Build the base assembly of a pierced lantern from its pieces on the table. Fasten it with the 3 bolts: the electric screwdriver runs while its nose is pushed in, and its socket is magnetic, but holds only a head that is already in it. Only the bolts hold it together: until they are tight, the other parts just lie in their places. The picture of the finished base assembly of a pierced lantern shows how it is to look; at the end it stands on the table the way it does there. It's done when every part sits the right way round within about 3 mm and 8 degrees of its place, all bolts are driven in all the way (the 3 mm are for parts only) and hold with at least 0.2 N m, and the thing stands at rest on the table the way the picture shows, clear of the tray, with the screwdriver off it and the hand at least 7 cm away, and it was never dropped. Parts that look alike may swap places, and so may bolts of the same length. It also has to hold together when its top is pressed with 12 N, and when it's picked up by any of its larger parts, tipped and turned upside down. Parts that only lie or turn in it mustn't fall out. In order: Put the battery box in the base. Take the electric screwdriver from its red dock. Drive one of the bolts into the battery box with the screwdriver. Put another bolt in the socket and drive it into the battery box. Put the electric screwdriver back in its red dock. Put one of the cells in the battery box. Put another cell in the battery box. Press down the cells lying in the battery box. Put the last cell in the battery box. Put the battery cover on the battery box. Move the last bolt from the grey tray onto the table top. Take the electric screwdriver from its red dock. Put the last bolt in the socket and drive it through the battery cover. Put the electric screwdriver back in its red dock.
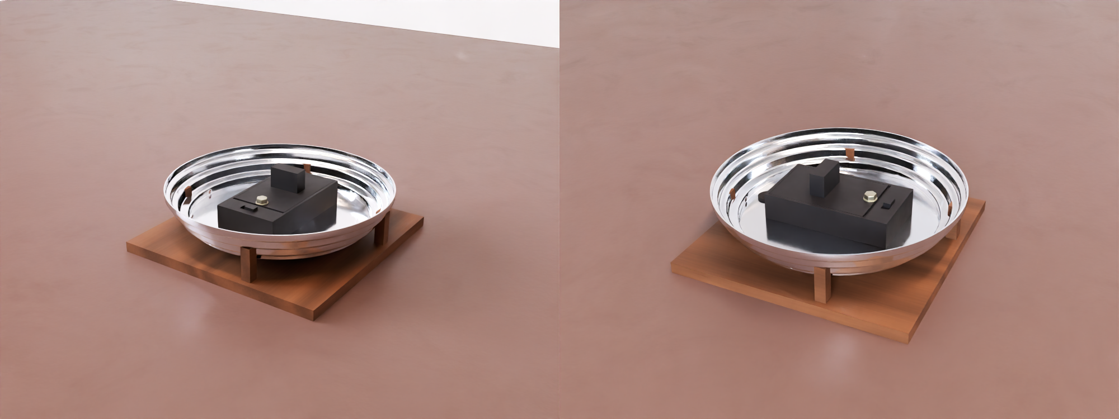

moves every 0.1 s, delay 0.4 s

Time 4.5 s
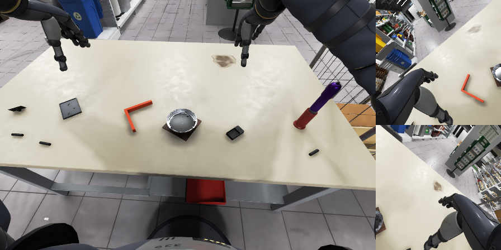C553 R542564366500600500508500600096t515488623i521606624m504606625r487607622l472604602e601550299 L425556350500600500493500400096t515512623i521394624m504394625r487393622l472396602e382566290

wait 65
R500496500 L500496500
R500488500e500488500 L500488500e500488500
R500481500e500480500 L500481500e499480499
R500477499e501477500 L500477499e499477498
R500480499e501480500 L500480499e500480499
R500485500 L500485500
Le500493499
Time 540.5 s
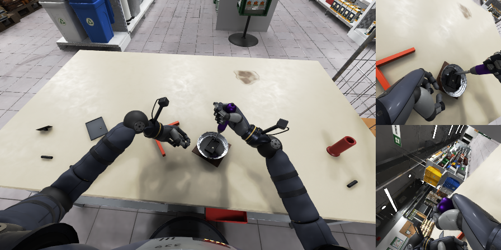C553 R519597334402479499500494600000t535561605i520535572m506535571r491532564l478531560e587628237 L503633323576546455491438422003t518467606i518439608m507457574r490460566l479461559e408619270

R491504500500500495500
hold
hold
hold
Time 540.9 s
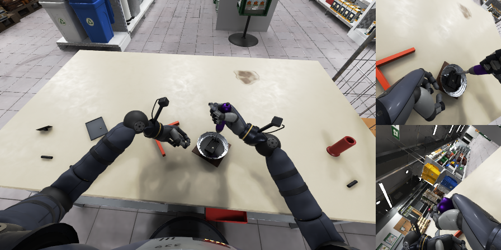C553 R515598335401488499499494600000t535561604i520535572m506535571r491532564l478531560e592626240 L503633323576546455491438422003t518467606i518439608m507457574r490460566l479461559e408619270

hold
Rm500507482
hold
hold
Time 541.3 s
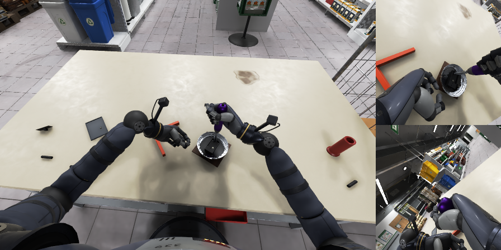C553 R513599335400492499499494600000t535561604i520535572m506535571r491532564l478531561e593625241 L503633323576546455491438422003t518467606i518439608m507457574r490460566l479461559e408619271

hold
hold
Rr500511489
hold
hold
hold
hold
Rl499511490
hold
Rr499511490
hold
hold
Rl499511489
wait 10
Rr498511490
hold
hold
hold
hold
hold
Rr499511490
hold
hold
hold
hold
hold
Rt499511493r500511490
hold
hold
Rm500507483
hold
hold
Rl499511488
hold
hold
Rr499511489
hold
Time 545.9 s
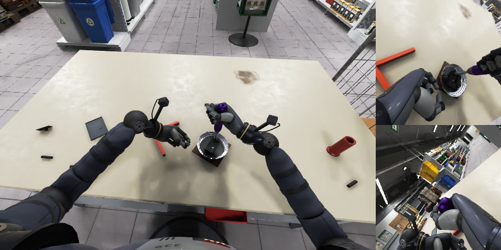C553 R513599335400492499499494600000t535561604i520535572m505535571r491532564l478531560e593625241 L503633323576546455491438422003t518467606i518439608m507457574r490460566l479461559e408619271

Rt499511494
hold
hold
hold
hold
Rl500511489
Ri501510482
hold
hold
hold
hold
hold
Rr498511490l499511489
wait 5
Rr499511490
hold
Rt498512492
hold
hold
Ri502509482r500511490
hold
Rt499511494
hold
hold
Rm501507482
hold
hold
hold
hold
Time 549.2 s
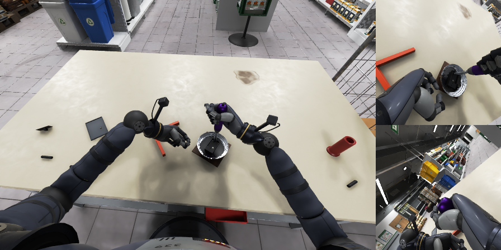C553 R513599335400492499499494600000t535561605i520535572m506535571r491532564l478531560e593625241 L503633323576546455491438422003t518467606i518439608m507457574r490460566l479461559e408619271

Rl499511490
Rm500507482
R499500500r499511490
R500499499
R501498499
R501498499500500502500l500511489
R503497500500500503500
R505497500500500503500
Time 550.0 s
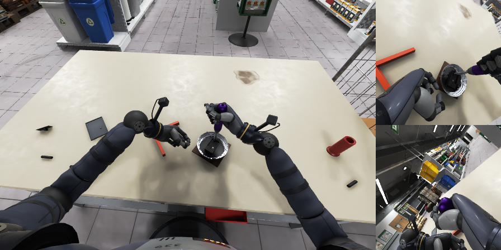C553 R513599334400493499499494600000t535561605i520535572m505535571r491532564l478531561e593625241 L503633323576546455491438422003t518467606i518439608m507457574r490460566l479461559e408619271

R506497500500500504500
R507496500500500505500
R507496499500500505500
R508496500500500504500l499511489
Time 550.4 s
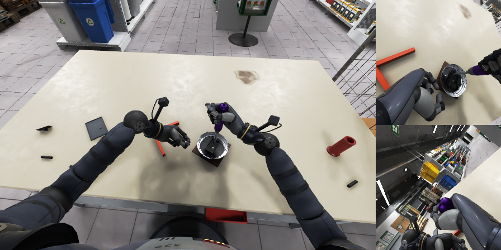C553 R514598334401489499499494600000t535561605i520535572m505535571r491532564l478531561e592626239 L503633323576546455491438422003t518467606i518439608m507457574r490460566l479461559e408619270

R508496500500500503500
R506497500500500503500
R503498500500500502500
R501499500500500501500
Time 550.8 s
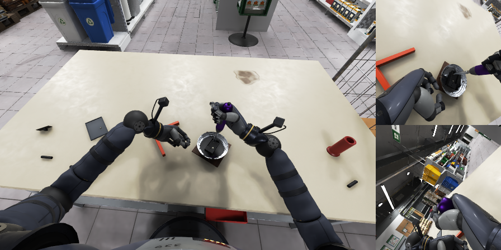C553 R517596334402482499500494600000t535561605i520535572m505535571r491532564l478531561e589627237 L503633323576546455491438422003t518467606i518439608m507457574r490460566l479461559e408619270

R501499500
Rt499512492
hold
Rr498511490
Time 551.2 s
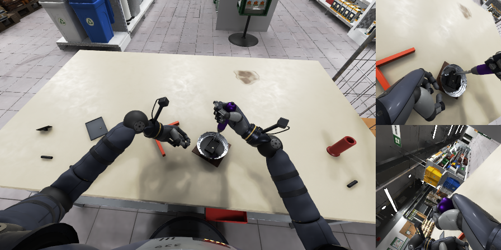C553 R519595334403478499500494600000t535561605i520535572m505535571r491532564l478531561e587628236 L503633323576546455491438422003t518467606i518439608m507457574r490460566l479461559e408619270

hold
Rt499511493
hold
Rr499511490
Rt499511494
hold
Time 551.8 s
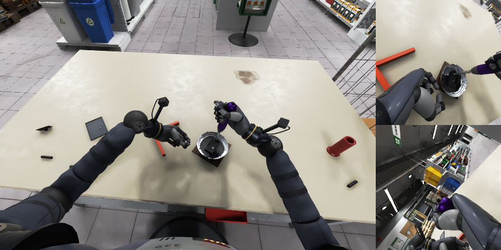C553 R519595334403477499500494600000t535561604i520535572m505535571r490532564l478531561e587628236 L503633323576546455491438422003t518467606i518439608m507457574r490460566l479461559e408619270

hold
hold
hold
Rr500511490
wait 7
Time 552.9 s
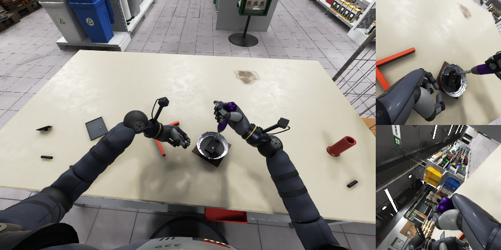C553 R519595334403477499500494600000t536561605i520535572m505535571r491532564l478531561e587628236 L503633323576546455491438422003t518467606i518439608m507457574r490460566l479461559e408619270

hold
Rt498512493r499511490
hold
hold
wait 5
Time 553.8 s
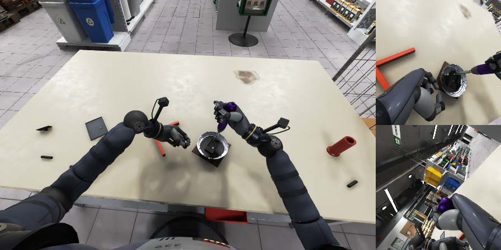C553 R519595334403477499500494600000t535561605i520535572m505535571r491532564l478531561e587628236 L503633323576546455491438422003t518467606i518439608m507457574r490460566l479461559e408619270

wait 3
Rl499511488
hold
hold
Rt499512492m500507483
hold
Rl499511489
hold
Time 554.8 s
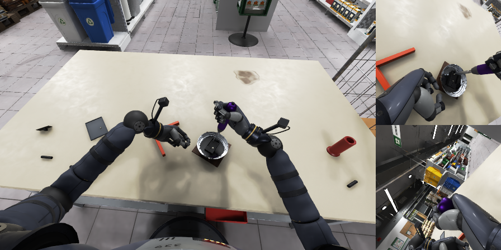C553 R519595334403477499500494600000t535561604i520535572m505535571r491532564l478531560e587628236 L503633323576546455491438422003t518467606i518439608m507457574r490460566l479461559e408619270

hold
hold
Rt499511493
hold
hold
Rt499511494
hold
Ri501510482
Rm501507483
hold
hold
hold
Rl500511489
Rt498512493
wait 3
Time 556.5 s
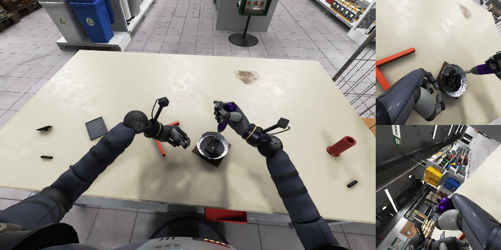C553 R519595334403477499500494600000t535561605i519535572m506535571r491532564l478531560e587628236 L503633323576546455491438422003t518467606i518439608m507457574r490460566l479461559e408619270

hold
hold
hold
Ri502509482
hold
hold
Rm500507482
hold
Rt499512492r498511489
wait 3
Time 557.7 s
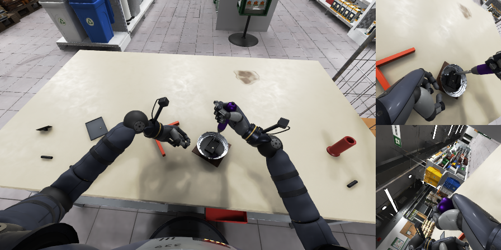C553 R519595334403477499500494600000t535561605i520535572m506535571r491532564l478531560e587628236 L503633323576546455491438422003t518467606i518439608m507457574r490460566l479461559e408619270

Rr499511490
hold
Rt499511493l499511490
hold
hold
Rt499511494
Rr500511490
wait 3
Rl499511489
hold
hold
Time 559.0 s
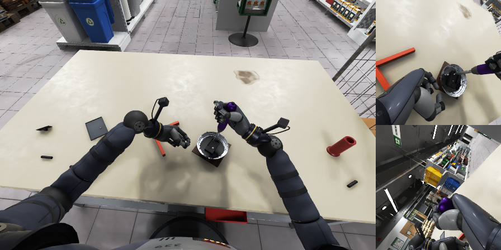C553 R519595334403477499500494600000t535561605i520535572m505535571r491532564l478531561e587628236 L503633323576546455491438422003t518467606i518439608m507457574r490460566l479461559e408619270

hold
hold
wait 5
Rr499511490
hold
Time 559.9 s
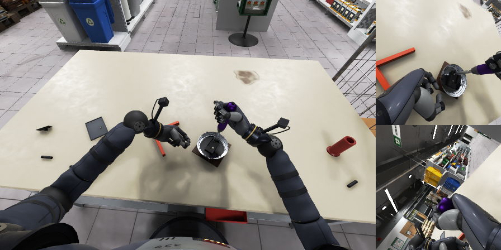C553 R519595334403477499500494600000t535561605i520535572m505535571r491532564l478531561e587628236 L503633323576546455491438422003t518467606i518439608m507457574r490460566l479461559e408619270

hold
hold
Rt498512492
Rl500511489
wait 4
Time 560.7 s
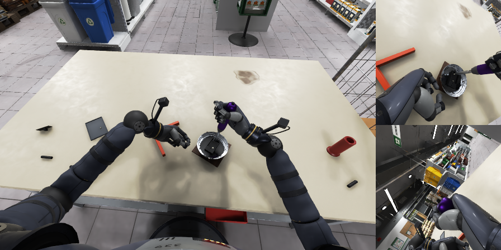C553 R519595334403477499500494600000t535561604i520535572m505535571r491532564l478531561e587628236 L503633323576546455491438422003t518467606i518439608m507457574r490460566l479461559e408619270

Rt499511494
hold
hold
hold
hold
hold
Rl499511489
hold
Rm501507483
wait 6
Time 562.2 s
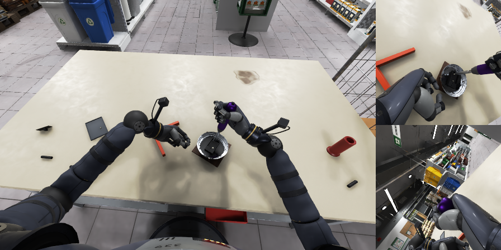C553 R519595334403477499500494600000t535561605i520535572m506535571r491532564l478531561e587628236 L503633323576546455491438422003t518467606i518439608m507457574r490460566l479461559e408619270

hold
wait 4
Rm500507482l499511488
hold
hold
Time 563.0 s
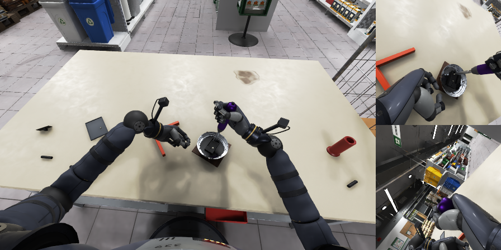C553 R519595334403477499500494600000t535561605i520535572m506535571r491532564l478531561e587628236 L503633323576546455491438422003t518467606i518439608m507457574r490460566l479461559e408619270

hold
Rt499512492l499511489
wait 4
Rt499511493
hold
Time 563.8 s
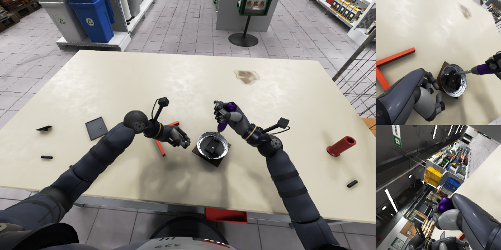C553 R519595334403477499500494600000t536561604i520535572m505535571r491532564l478531560e587628236 L503633323576546455491438422003t518467606i518439608m507457574r490460566l479461559e408619270

hold
Rt499511494
hold
hold
Rt498511493
Rm500507483l500511489
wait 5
Rr498511490
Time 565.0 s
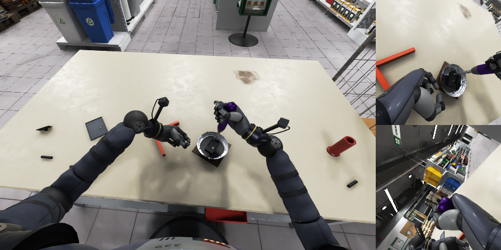C553 R519595334403477499500494600000t535561604i520535572m505535571r491532564l478531560e587628236 L503633323576546455491438422003t518467606i518439608m507457574r490460566l479461559e408619270

hold
hold
hold
Rr499511490
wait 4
Rr500511490
Rm501507483
Rl499511490
hold
Rt499511494
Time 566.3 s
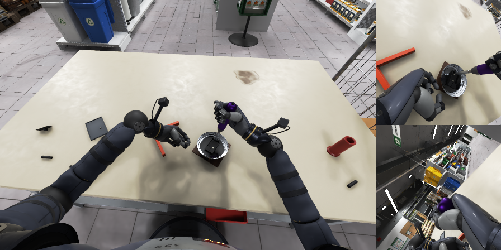C553 R519595334403477499500494600000t535561604i520535572m506535571r491532564l478531561e587628236 L503633323576546455491438422003t518467606i518439608m507457574r490460566l479461559e408619270

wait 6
Rl499511489
hold
hold
Rt499512493
Rm500507482r499511490
hold
hold
Rt499512492
hold
hold
hold
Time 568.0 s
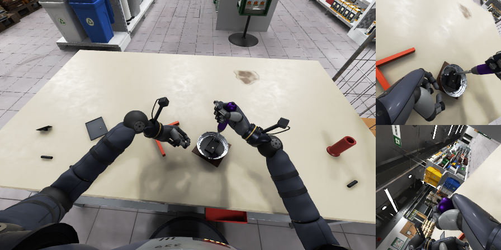C553 R519595334403477499500494600000t535561605i520535572m505535571r491532564l478531561e587628236 L503633323576546455491438422003t518467606i518439608m507457574r490460566l479461559e408619270

hold
hold
hold
Rl500511489
hold
Rt498511493
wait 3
Rt499511494
hold
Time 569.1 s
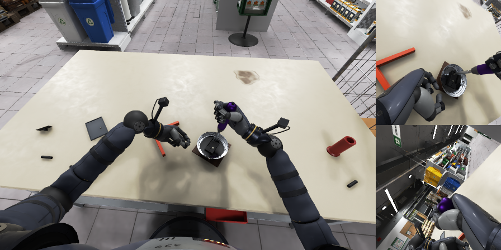C553 R519595334403477499500494600000t535561605i520535572m505535571r491532564l478531561e587628236 L503633323576546455491438422003t518467606i518439608m507457574r490460566l479461559e408619270

hold
hold
Rl499511489
hold
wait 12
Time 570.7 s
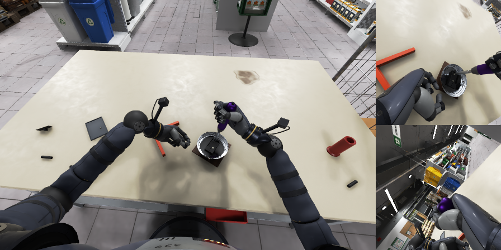C553 R519595334403477499500494600000t535561605i520535572m505535571r491532564l478531561e587628236 L503633323576546455491438422003t518467606i518439608m507457574r490460566l479461559e408619270

hold
hold
hold
Rl499511488
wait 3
Ri501510482l499511489
hold
R498501500
hold
R499501500
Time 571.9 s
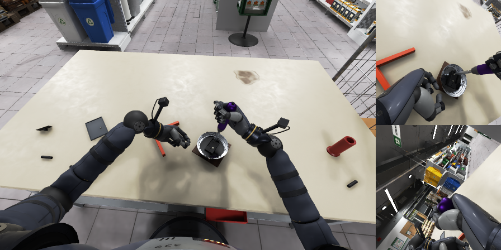C553 R519595334403477499500494600000t535561605i519535572m505535571r491532564l478531560e587628236 L503633323576546455491438422003t518467606i518439608m507457574r490460566l479461559e408619270

hold
hold
Ri502510482
R500500500
hold
